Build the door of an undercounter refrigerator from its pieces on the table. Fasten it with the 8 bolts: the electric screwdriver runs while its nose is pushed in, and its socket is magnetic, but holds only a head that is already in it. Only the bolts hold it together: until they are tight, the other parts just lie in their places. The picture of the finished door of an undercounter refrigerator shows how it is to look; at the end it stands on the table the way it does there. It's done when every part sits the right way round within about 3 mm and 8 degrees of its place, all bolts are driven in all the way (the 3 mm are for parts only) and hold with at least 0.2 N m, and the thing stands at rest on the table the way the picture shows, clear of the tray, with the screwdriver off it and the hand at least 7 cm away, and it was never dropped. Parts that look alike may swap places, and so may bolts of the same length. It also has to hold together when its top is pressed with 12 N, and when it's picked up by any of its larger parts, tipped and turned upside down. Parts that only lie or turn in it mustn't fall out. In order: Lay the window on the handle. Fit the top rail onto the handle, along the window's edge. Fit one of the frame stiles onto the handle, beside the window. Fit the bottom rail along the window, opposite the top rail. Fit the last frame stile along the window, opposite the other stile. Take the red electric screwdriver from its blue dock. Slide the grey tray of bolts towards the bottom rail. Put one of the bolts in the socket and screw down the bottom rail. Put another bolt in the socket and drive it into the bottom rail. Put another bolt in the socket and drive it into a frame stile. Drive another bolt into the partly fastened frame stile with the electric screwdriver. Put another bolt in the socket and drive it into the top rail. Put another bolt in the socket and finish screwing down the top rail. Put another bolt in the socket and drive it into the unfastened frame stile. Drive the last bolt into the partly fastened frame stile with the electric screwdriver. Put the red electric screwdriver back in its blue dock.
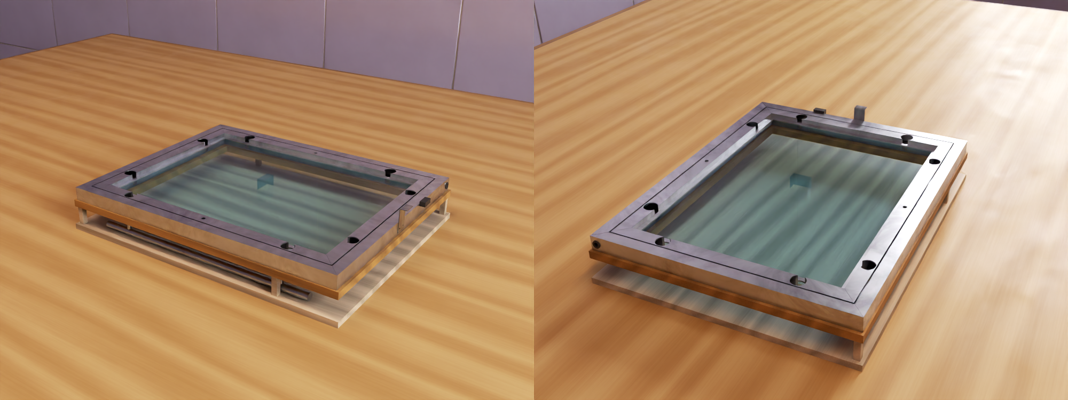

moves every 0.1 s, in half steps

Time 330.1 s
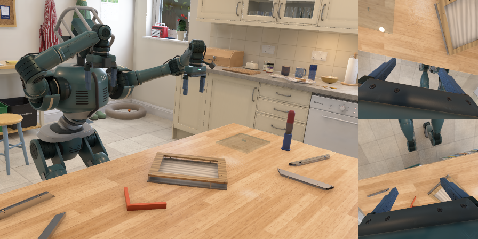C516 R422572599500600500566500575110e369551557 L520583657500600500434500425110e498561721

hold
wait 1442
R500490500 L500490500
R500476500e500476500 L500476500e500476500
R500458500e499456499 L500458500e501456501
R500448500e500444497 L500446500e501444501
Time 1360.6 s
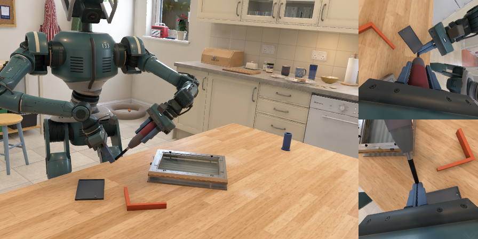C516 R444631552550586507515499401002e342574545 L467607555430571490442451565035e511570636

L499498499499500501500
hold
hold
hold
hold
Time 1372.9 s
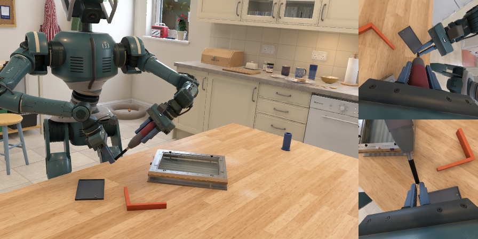C516 R444631552550586507515499401009e342574545 L467607555430570490442451565035e511570636

R493506498500502500500 L508492501
R488504495501506501500 L517486501499498499500
R489488494505514503500 L537482499502494493500
R493468495510522505500 L557484501505492485500
R498454494512528505500 L576490502510488478500
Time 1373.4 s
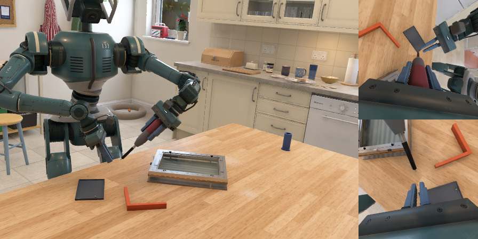C516 R441629551549587506506503400009e340573545 L474604555434574489437454563035e513567637

R499448493514530506500 L588494502510486475500
R499446493515532508500 L593494503510484472500
R501448492515532508500 L592494504512484471500
R499448490515534508500 L592494504510484469500e509462498
R498446489512534508500e509468489 L592494504509486471500
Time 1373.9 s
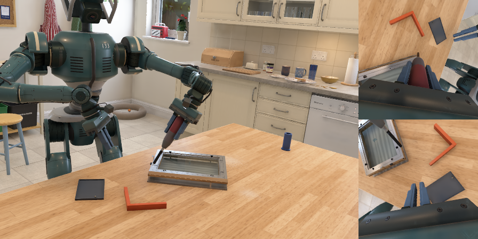C516 R441615549544590504476516404009e342568543 L498603555457590489419467549035e515559637

R496446490514532506500 L596490503510486472500
R498448489515532508500 L596490503512484471500
R498452489515534508500 L593490503510484469500
R499454487514534506500 L592490504510484469500
R498458489512534508500 L589490504510486472500
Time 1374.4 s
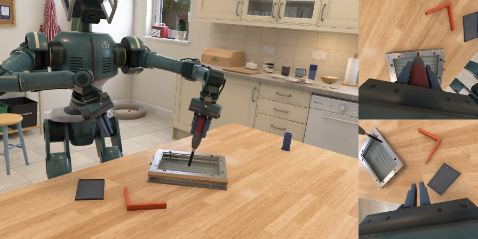C516 R441602546539592503447525419009e344561541 L523601556483598494407486534035e514552633

R499462487512532508500 L581494501510486475500
R501466489512532505500 L564508500508490479500
R499468487512534505500 L543518500505492485500
R498470489511534506500 L520524498
R498472489511534506500 L506520498
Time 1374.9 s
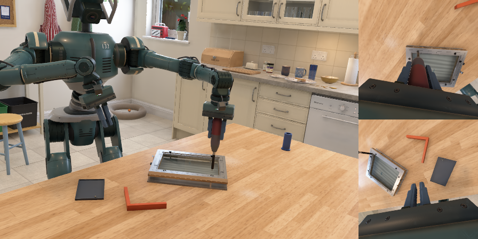C516 R440593543535594502424529442009e347556540 L538604556499600499403500525035e511550627

R499478487511534506500 L499512499
R498482486511534506500
R498486486511536506500
R500488484511536506500
R500490484508534506500
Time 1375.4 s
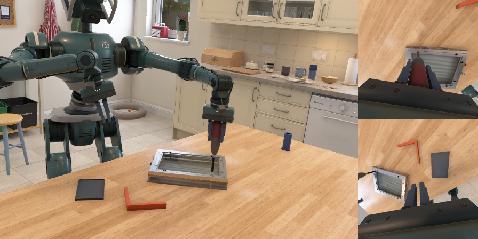C516 R440588539530595501408529473009e350553540 L538606556499600499403500525035e511551627

R498494483508534506500
R498498483508536506500
R498500483510536505500
R498502483508534506500
R495504483508534506500
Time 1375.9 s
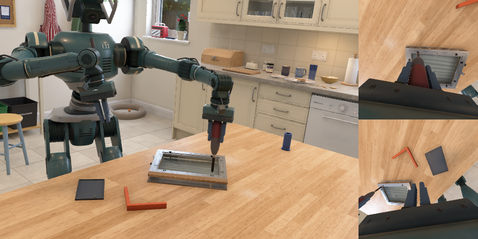C516 R440588534525597500403525506009e353552540 L538606556499600499403500525035e511551627

R497508484508536506500
R497510484507536505500
R498514486507536505500
R498516486507536505500
R498518486507536505500
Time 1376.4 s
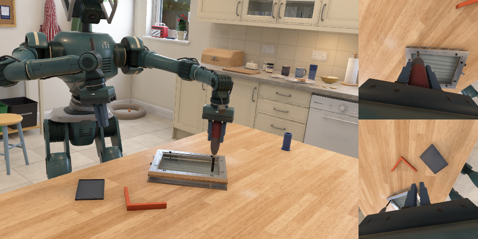C516 R439591530520598500410519538009e355552540 L538606556499600499403500525035e511551627

R497522487507536505500
R498526489505536506500
R499528487505536506500
R499530487505536506500
R501534489504536504500
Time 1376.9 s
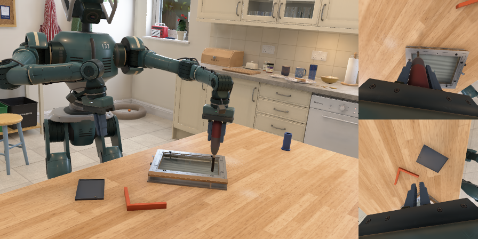C516 R439598527515599500427511567009e357555541 L538606556499600499403499525035e511551627

R501538489504534504500
R499540487504534504500
R498542489504536504500
R499546493504538504500
R499550493502536506500
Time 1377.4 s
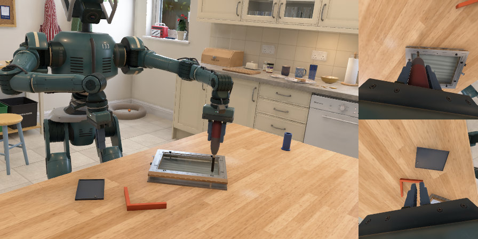C516 R439609524510599499452505588009e360559542 L538606556499600499403500525035e511551627

R498552491501536504500
R498554491501536504500
R498554494501536504500
R499554496502536506500
R498554494502536506500
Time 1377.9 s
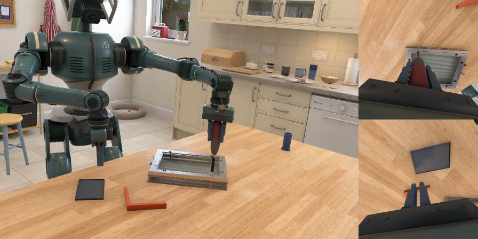C516 R438623522505600499483502599009e363565544 L538606556499600499403500525035e511551627

R499554493502536506500
R498554491501536504500
R499556493501534504500
R499556493501528504500
R499552496501520501500
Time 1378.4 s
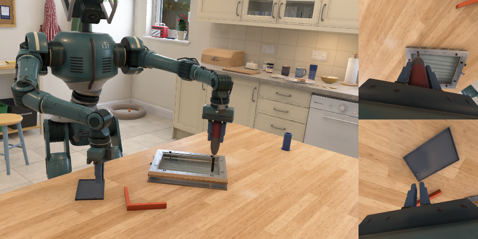C516 R438638520500600500514500599009e369571548 L538606556499600499403500525035e511551627

R497546497500512500500
R499538499
R500526500
R500512500500500500500
hold
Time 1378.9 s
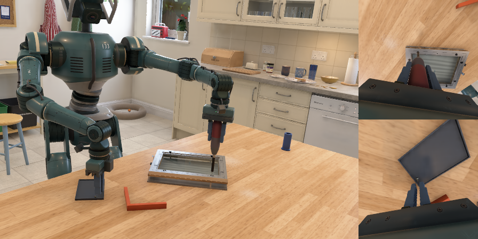C516 R438646520500600500519500598009e371575550 L538606556499600499403499525035e511551627

hold
hold
hold
hold
hold
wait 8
